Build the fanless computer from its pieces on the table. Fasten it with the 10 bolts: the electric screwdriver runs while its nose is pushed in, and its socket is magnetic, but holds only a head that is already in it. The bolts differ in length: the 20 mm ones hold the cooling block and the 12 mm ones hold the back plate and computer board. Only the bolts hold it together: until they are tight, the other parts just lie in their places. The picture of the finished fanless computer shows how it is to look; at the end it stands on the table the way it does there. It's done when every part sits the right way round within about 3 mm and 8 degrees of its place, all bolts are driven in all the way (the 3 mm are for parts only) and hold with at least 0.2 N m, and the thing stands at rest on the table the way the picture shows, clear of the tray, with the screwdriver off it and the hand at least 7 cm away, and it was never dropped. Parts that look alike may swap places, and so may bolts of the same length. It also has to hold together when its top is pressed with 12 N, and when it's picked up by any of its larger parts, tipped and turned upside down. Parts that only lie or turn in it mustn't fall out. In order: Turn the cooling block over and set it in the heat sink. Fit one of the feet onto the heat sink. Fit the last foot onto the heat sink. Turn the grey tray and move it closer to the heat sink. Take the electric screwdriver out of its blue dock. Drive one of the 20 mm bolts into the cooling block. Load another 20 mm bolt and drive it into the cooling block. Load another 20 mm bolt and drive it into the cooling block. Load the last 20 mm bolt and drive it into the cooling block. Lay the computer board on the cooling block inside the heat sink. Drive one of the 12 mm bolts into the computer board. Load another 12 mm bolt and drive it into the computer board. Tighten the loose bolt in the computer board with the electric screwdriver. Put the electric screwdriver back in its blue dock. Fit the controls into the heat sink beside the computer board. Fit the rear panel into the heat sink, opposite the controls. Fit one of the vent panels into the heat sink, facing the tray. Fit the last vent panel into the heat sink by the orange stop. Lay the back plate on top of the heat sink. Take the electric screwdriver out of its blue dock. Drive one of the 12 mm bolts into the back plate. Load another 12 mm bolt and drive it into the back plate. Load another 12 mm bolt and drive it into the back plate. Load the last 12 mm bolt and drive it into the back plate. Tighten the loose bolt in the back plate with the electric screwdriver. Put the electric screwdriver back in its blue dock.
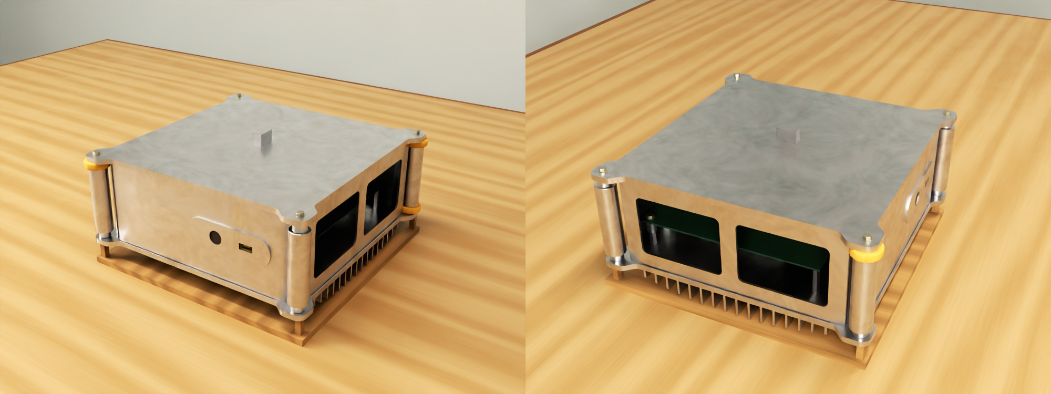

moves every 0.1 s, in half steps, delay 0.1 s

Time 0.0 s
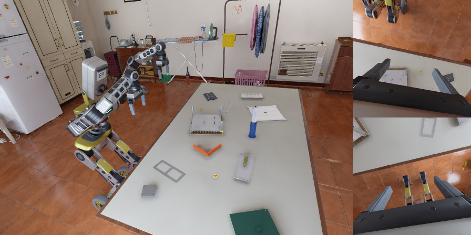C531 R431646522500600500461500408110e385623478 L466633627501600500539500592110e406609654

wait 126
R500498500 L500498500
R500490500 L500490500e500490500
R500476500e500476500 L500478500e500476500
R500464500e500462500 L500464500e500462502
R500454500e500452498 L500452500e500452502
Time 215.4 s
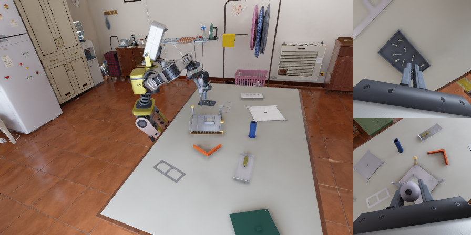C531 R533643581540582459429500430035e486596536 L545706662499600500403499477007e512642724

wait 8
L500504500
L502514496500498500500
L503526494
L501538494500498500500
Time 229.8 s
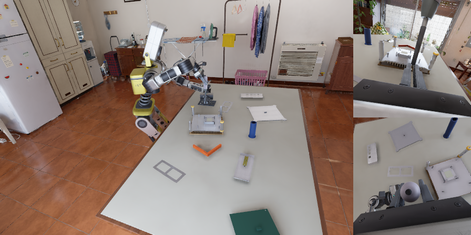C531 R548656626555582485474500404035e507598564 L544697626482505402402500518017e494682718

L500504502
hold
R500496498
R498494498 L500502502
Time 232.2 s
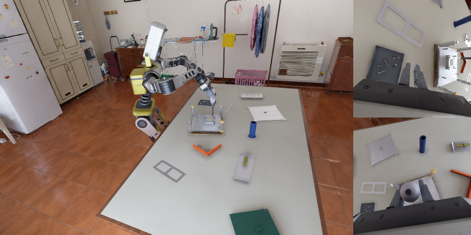C531 R554658569555582485474500404035e477612522 L555698651527582450474456414011e504638740

L503530530538448547496
L503526528540448538500
L502524526539450531500
L502518520532462521500
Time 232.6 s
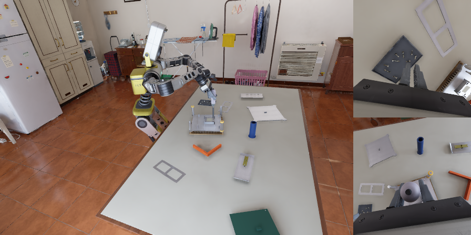C531 R554658566555582485474500404035e475613521 L556704658509598482522480405010e512634726

L499512514521474512500
L499504508511486505500
L500500504504496502503
L500500500
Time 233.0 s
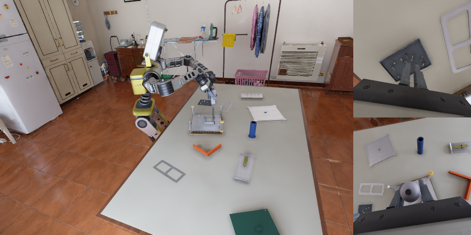C531 R554658566555582485474500404035e476613521 L556707661500600500544500410010e515633718

L500500498500500500497
hold
L500500500500500500497
hold
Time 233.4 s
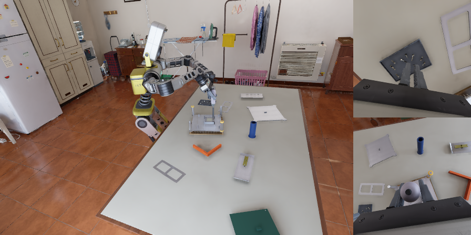C531 R554658566555582485474500404035e476613521 L556707661499600500544500410010e515633717

hold
hold
hold
hold
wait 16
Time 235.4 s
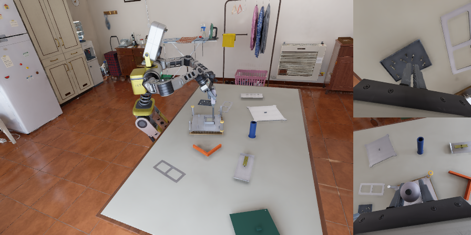C531 R554658566555582485474500404035e476613521 L556707661499600500544500410007e515633717

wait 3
L500504500
R498502500 L502510502
L502512502
R500502500 L502512502
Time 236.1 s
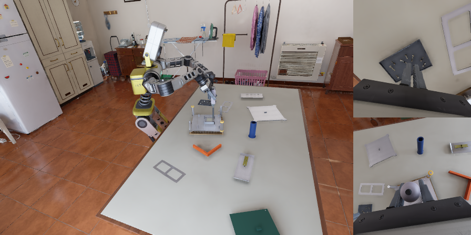C531 R554659566555582485474500404035e475613521 L556708661499600500544501410007e515634717

R500502500 L502512500
L502512500500498500500
R498502502 L502510502
L500510502
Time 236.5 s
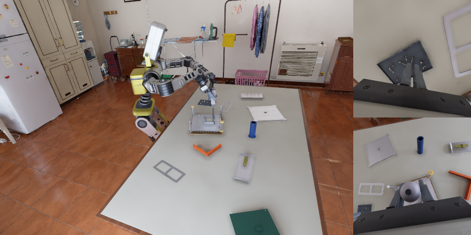C531 R554659566555582485474500404035e476614521 L557710661499600500544501410007e515635716

L500512502
R500500500 L500512500
R500502500 L500510500
R498502500 L500510500
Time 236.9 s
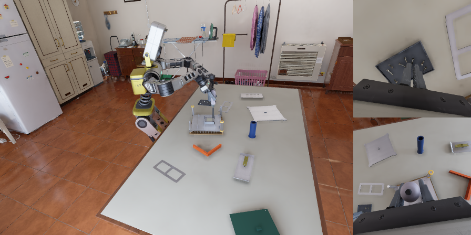C531 R554660566555582485474500404035e476614521 L557713662499600500544501410007e515637716

R498500502 L500510502
R498500502 L500510502
R500502500 L502512500
R500504500 L500512500
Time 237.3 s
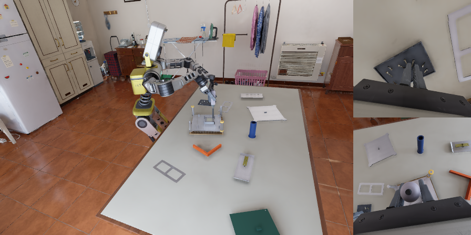C531 R554661567555582485474500404035e476614521 L557715662499600500545501410007e515638716

R500504500 L500512500
R498504500 L500510500
R498506502 L500510500
R500506500 L500506500
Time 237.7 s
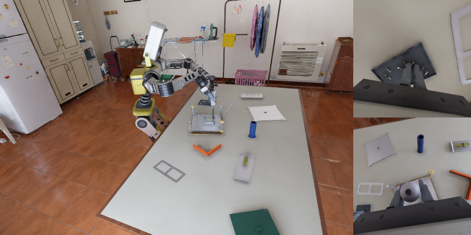C531 R554662567555582485474500404035e476614521 L557718662499600500544501410007e515639715

R500504500 L500502500500498500497
R500504500
hold
R500502500 L500502500
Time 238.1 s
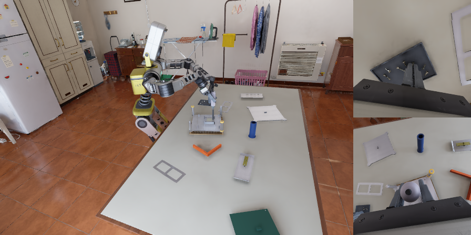C531 R554663567555582485474500404035e476615521 L557718662499600500545501411002e515640715

hold
R500502500
hold
hold
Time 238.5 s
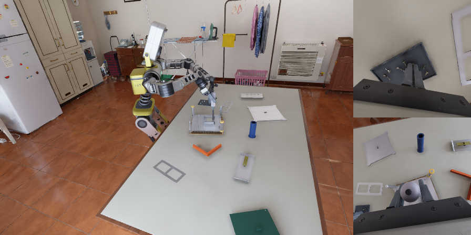C531 R554664567555582485474500404035e476615521 L557718662499600500545501411002e515640715

R500500500
R500504500
R500508500
R500508500
